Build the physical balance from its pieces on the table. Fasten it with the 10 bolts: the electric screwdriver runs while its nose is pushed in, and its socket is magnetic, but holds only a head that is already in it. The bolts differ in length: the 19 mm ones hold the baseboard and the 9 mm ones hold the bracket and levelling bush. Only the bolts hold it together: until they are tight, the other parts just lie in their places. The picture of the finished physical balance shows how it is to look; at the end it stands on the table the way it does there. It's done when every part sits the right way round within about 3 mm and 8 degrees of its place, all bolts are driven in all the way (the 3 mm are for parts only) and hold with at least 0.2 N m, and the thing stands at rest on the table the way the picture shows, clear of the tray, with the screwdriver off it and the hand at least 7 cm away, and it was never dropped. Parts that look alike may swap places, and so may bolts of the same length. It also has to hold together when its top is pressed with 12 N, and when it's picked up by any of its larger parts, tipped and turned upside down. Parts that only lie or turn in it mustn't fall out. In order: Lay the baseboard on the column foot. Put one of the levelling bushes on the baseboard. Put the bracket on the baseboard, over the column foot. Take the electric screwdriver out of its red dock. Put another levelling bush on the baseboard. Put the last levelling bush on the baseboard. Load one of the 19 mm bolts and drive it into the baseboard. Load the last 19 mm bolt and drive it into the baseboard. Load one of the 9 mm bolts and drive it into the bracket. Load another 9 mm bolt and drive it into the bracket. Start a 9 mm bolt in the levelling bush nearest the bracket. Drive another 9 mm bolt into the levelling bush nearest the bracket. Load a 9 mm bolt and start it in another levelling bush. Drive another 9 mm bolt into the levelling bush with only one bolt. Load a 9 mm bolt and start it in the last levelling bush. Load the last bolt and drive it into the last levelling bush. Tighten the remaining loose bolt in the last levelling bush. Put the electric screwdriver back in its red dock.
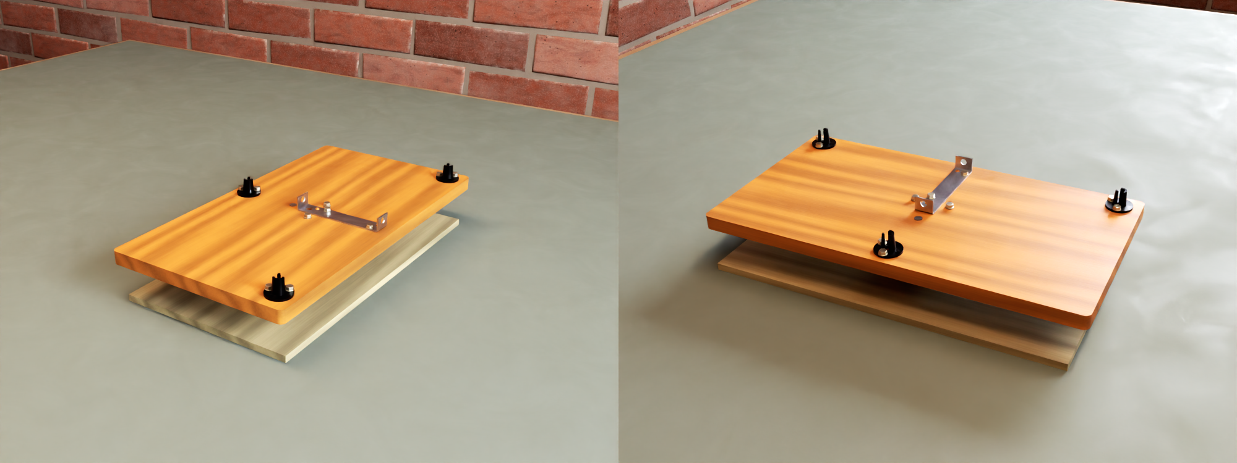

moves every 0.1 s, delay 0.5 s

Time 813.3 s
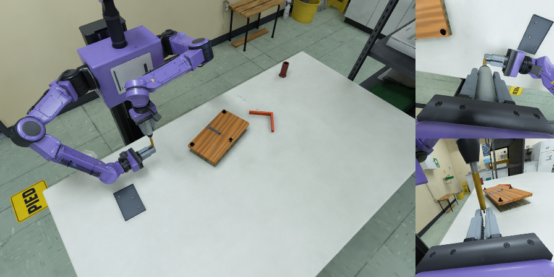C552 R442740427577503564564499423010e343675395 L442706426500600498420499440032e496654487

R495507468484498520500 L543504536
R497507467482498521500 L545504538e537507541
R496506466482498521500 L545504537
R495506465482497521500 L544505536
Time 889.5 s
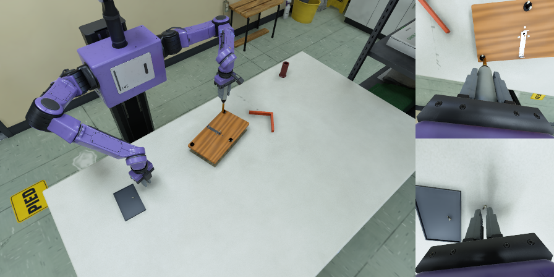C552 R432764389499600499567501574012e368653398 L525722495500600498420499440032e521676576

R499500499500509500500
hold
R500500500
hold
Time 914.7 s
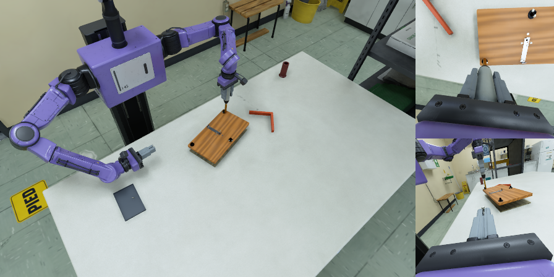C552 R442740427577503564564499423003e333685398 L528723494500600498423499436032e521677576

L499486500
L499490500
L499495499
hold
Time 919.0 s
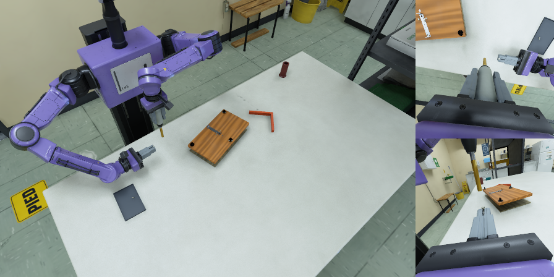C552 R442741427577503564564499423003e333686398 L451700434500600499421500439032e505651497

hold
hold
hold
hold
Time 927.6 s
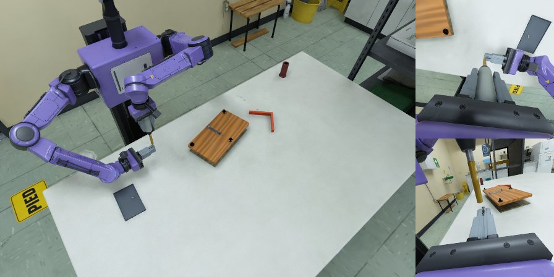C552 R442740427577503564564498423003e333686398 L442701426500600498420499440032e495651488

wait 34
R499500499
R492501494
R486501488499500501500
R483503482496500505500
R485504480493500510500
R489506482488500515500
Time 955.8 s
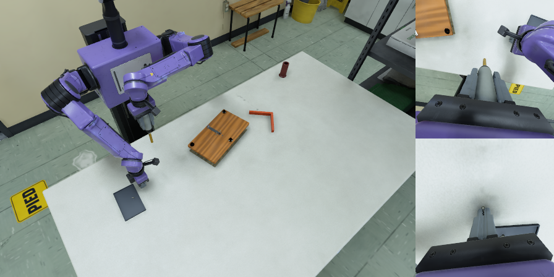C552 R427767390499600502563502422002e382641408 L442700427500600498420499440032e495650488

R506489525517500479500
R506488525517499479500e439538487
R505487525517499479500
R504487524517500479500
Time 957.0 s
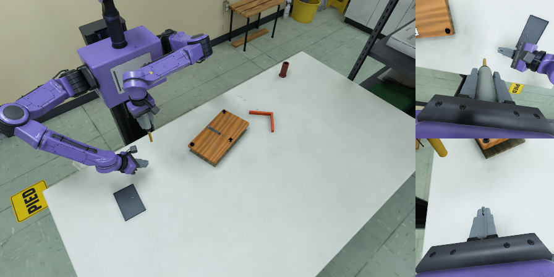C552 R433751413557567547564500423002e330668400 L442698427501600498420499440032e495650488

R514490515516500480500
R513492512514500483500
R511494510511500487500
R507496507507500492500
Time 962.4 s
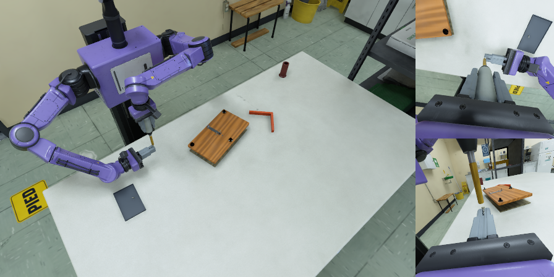C552 R442741427577503564564498423002e332687399 L442704426501600499420500440032e495652487

L500506501
hold
L500503501
L500502500500501500500
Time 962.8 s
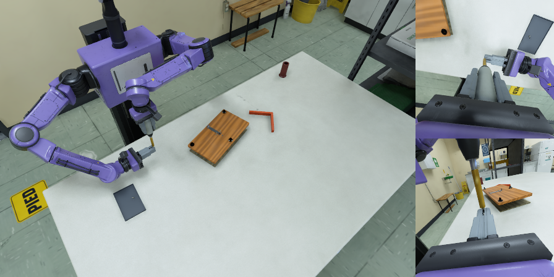C552 R442741427577503564564499423003e332687399 L442706426500600498420499440032e496654487

L500502500
hold
L500503501500500500500
hold
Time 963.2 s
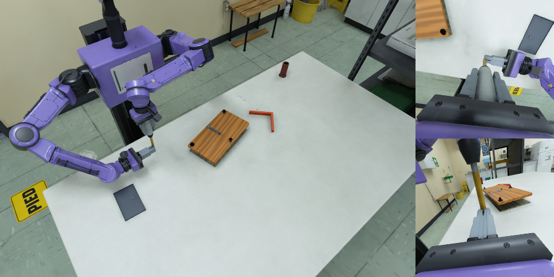C552 R442741427577504564564499423002e332687399 L442707426500600498420499440032e496654487

hold
L499502500
hold
hold
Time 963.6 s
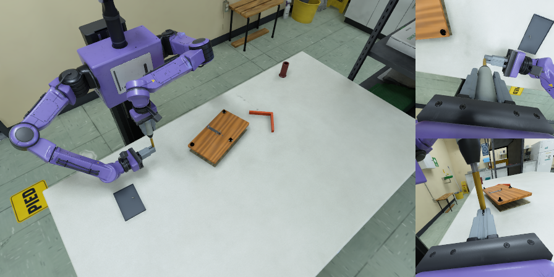C552 R442741427577504563563498423003e331687399 L442707426500600498420499441032e496654487

hold
R500498501 L500500500
L500498500
L500498500
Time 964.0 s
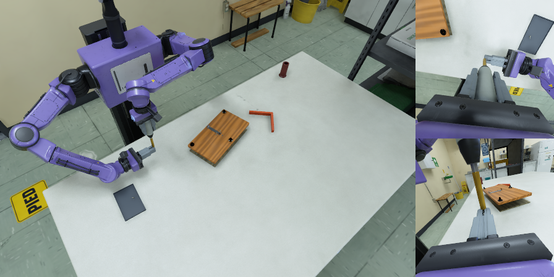C552 R442741427577504563563498423003e331687399 L442707426500600498420499440032e496654487

hold
hold
hold
hold
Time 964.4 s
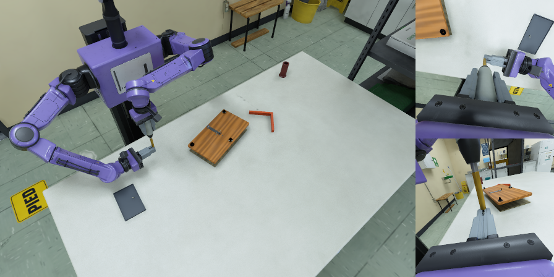C552 R442741427577504563564498423003e332687399 L442707426500600498420499440032e496654487

L500500501
hold
hold
hold
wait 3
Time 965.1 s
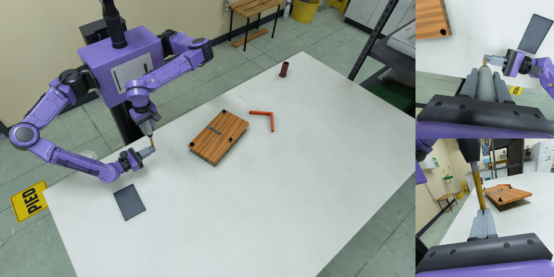C552 R442741427577503564564498423002e331687399 L442706426500600498420499440032e496654487

hold
L500500500
hold
hold
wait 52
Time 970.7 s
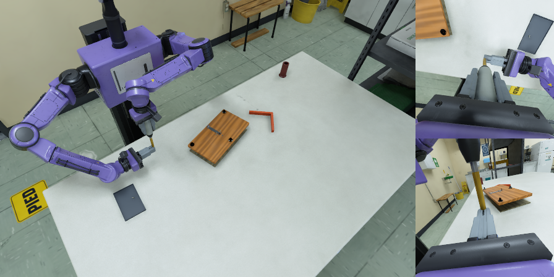C552 R442741427577503564564498423002e331687399 L442706426500600498420499441032e496654487

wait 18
R500500501500500500508
hold
hold
R500499500
hold
hold
hold
hold
hold
R494500495 L501494501
R488500489 L503488502e502498503
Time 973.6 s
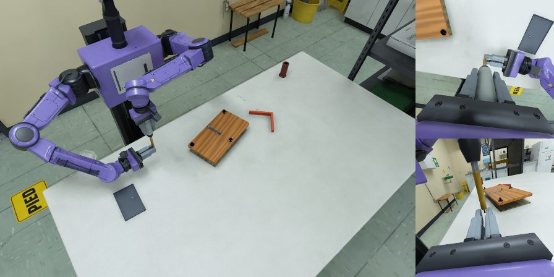C552 R442741427577503564564498423010e331687399 L442707426501600498420499440032e496654487

R483502483497500504500 L514489506
R484504481493500509500 L526497510
R487506482489500515500 L540506513
R491507484485500519500 L549511514e533512524
R492506485483499520500e490483505 L554513515
R493506484483499521500 L555514516
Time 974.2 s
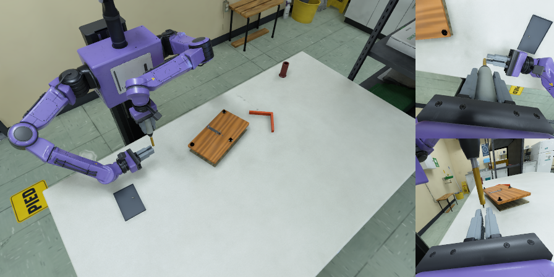C552 R439741424577505563564498423010e329686400 L444704426500600498420499440032e497653488

R492507483483500521500 L554513518
R493506482483500521500 L552512519
R493506482483500521500 L548513517e522515531
R492505481483500521500 L542514515
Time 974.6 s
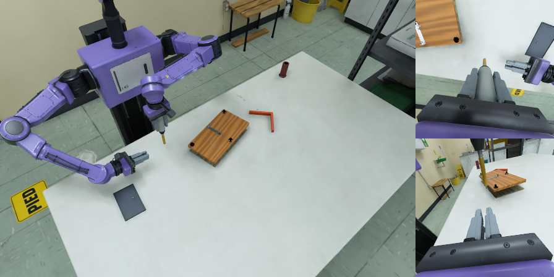C552 R434744417573531561564499423010e324680402 L460707431500600498420499440032e508657497

R491505481482498521500 L530516509
R490504482483495520500 L516516505
R490503486483481516500e531474491 L505513501
R490503489485465513500
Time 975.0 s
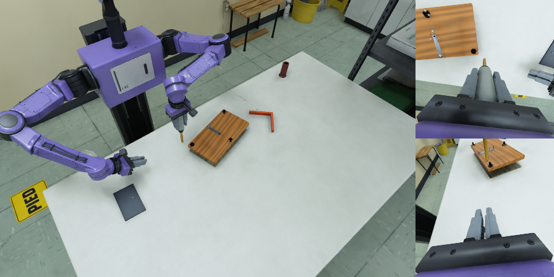C552 R431746411563557553564500423010e324675403 L477712437500600498420499441032e516660506

R490502492487453509500
R491502491487449507500e541491491
R492501491487448505500
R492501489486448503500e528496496
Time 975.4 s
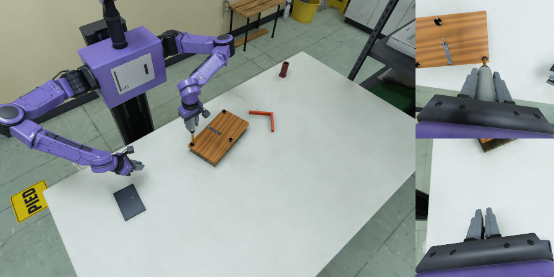C552 R428749404544581540567500426010e329666401 L487718440500600498420499440032e522666513

R492501489486448500500
R493501488486448497500
R495500488486448495500e502501499
R497500488487449493500
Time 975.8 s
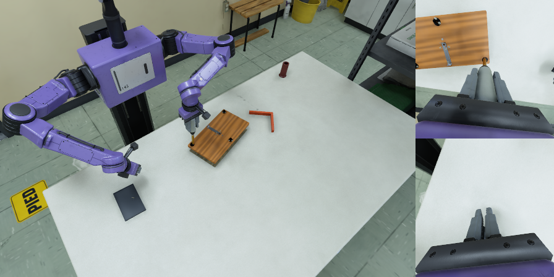C552 R423750400511591540597500474010e343659398 L487719440500600498420499441032e522666513

R498500488489449491500
R499500489490449489500e479513501
R499500489493448490500
R499499490496447492500
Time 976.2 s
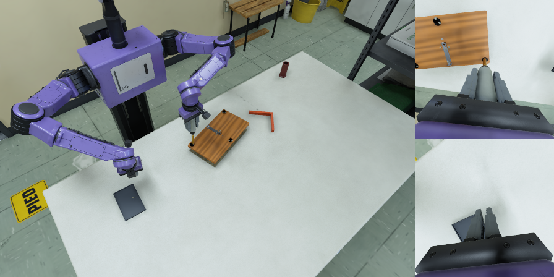C552 R420750394489597520589500546010e351658396 L487719440500600498420499441032e522666513

R499499491498447495500e486513500
R498500492500447498500
R498501492500447499500
R497501492500446500500e496510500
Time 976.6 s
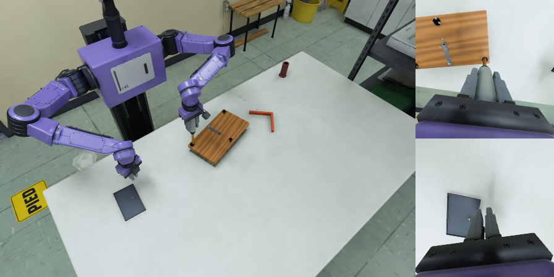C552 R421750389494600503550501587010e347660396 L487719440500600498420499441032e522666513

R497501493500446500500
R497500493500446500500
R497500493500446500500
R498501493500446500500e497509499
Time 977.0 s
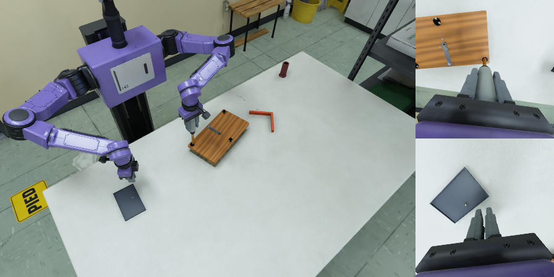C552 R421750386500600499477501597010e341666397 L487719440500600498420499441032e522666513

R498502494500446500500
R498502494500446500500
R498502494500446499500
R498502494500446499500e497508500
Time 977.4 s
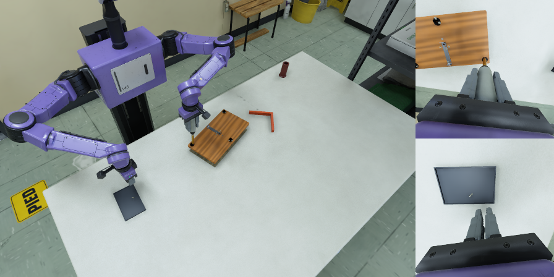C552 R421750384501600499420501560010e340669397 L487719440500600498420499440032e522667513

R498502495500446499500
R498502494499446500500
R498502495499446500500
R498502495500447500500e498508500
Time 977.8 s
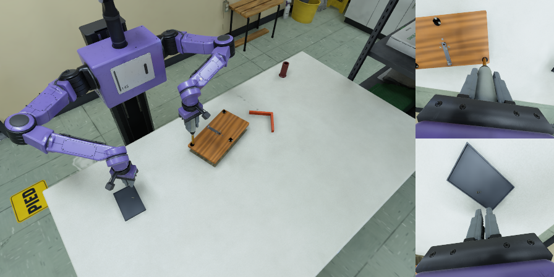C552 R420751382501600500400501505010e339671396 L487719440500600498420499441032e522666513

R496509492500457500500
R495518487500470500500
R495524488500484500500
R497524493
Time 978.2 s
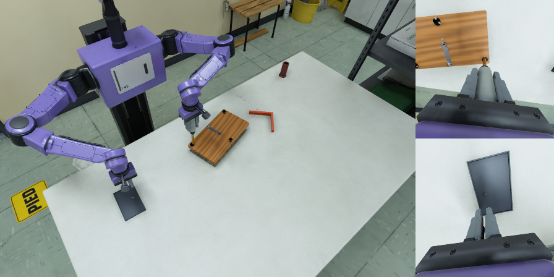C552 R419752381501600501419501441010e339674396 L487719440500600498420499441032e522666513

R499516498
hold
R500501501
hold
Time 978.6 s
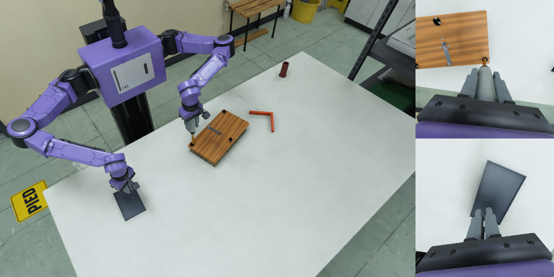C552 R416757377500600502459502409010e339678396 L487719440500600498420499441032e522666513

hold
hold
hold
hold
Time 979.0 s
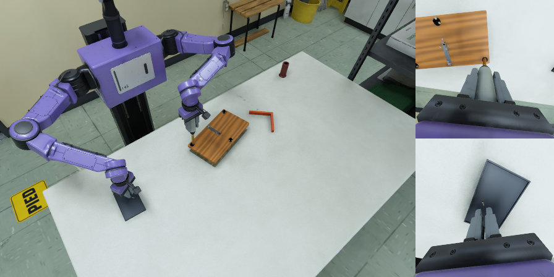C552 R416761377500600502461502408010e339679396 L487719440500600498420499440032e522666513

hold
hold
hold
hold
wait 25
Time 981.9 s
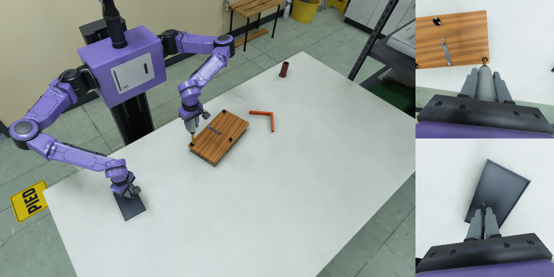C552 R416761377500600502460502408010e339679396 L487719440500600498420499441032e522666513

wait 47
R500500500
R501505499500495500500 L500500500
R501510498500490500500 L500501499
R501514498500489499500 L500502498
R501513498500492499500 L501503498
R500510498500495500500 L500503499
R500507500 L500503500
R500504500 L500501501
Le501505500
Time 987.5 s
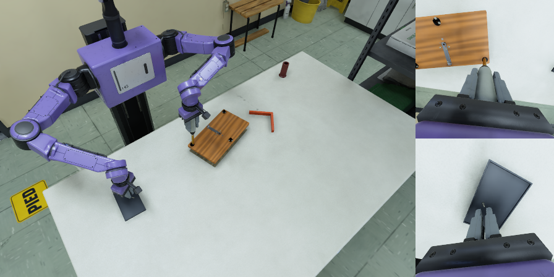C552 R416764376500600502467502405010e340680396 L487719439500600498420499440032e522666513

hold
hold
hold
hold
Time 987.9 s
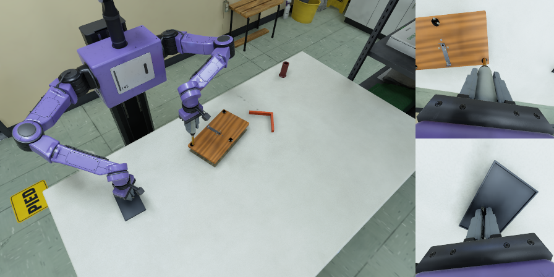C552 R416767376500600502473502404010e341681395 L487720439500600498420499440032e522667513

hold
hold
hold
hold
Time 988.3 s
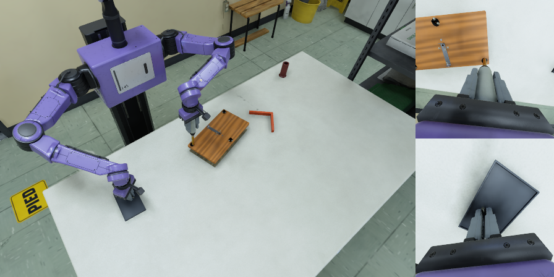C552 R416767376500600502473502404010e341681395 L487720439500600498420499440032e522668513

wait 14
R500500500 L501500500
R499500500500500500497
hold
L501499500
R500500501500500500497
hold
hold
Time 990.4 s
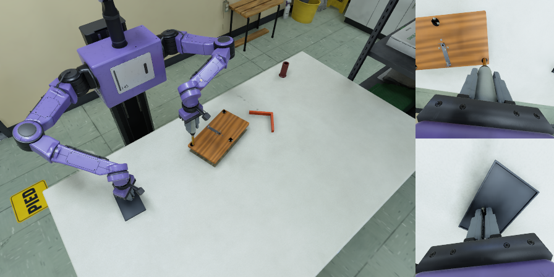C552 R416767376500600502473502404010e341681395 L487720439500600498420499441032e522668513

R500500500500500500509
hold
L499499500
hold
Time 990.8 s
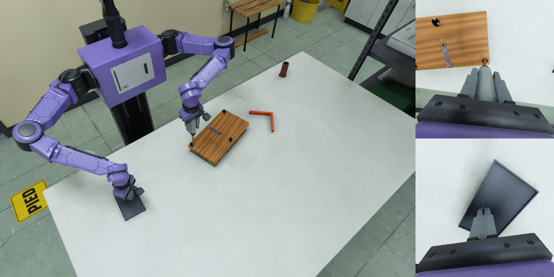C552 R416767376500600502473502404002e341681395 L488720439500600498420499441032e522668513

L499500500
hold
hold
hold
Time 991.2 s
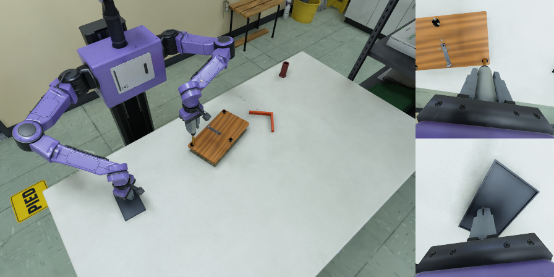C552 R416767376500600502473502404003e341681395 L488720439500600498420499441032e522668513

hold
hold
hold
hold
hold
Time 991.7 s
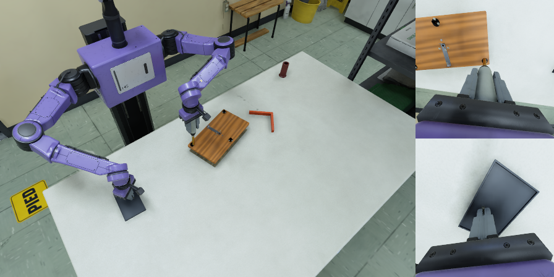C552 R416767376500600502473502404003e341681395 L488721439500600498420499441032e522668513

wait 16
R500492501 L500499501
R501483502500501499500e494498501
R502480505498513496500 L500500501
R503484508497528493500 L500500501
R505489510494541490500 L500500501
R506493511492548489500 L500501501
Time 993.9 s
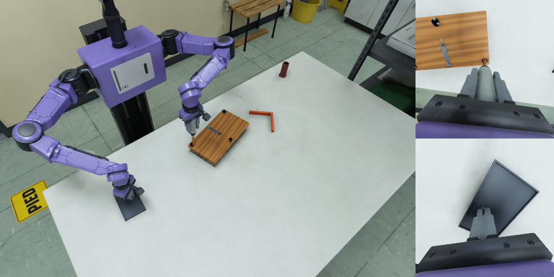C552 R416767376500600502473502404003e341681395 L488721439500600498420499441032e522668513

R506495513489550490500e491499503 L500502501
R505494513488551491500 L500502500
R504494512486552493500
R503493511486553495500e523494492
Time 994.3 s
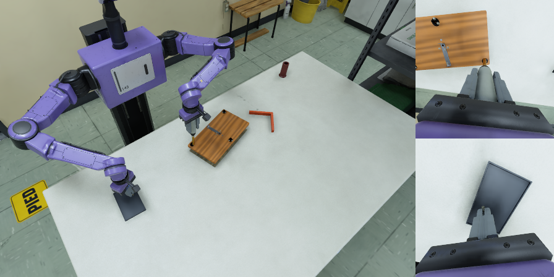C552 R418761377506600498453501412003e337680396 L488721439500600498420499440032e522669513

R502494512485553498500
R500494513485553500500
R499495514485552504500
R498493515485552506500e566482496
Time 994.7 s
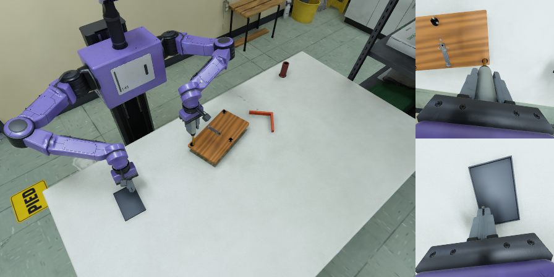C552 R421759381510596475407500464003e335678397 L488722439500600498420499440032e522669513

R497493516486553509500
R497493518488553510500
R497492520490553512500e566477514
R498492523492553514500
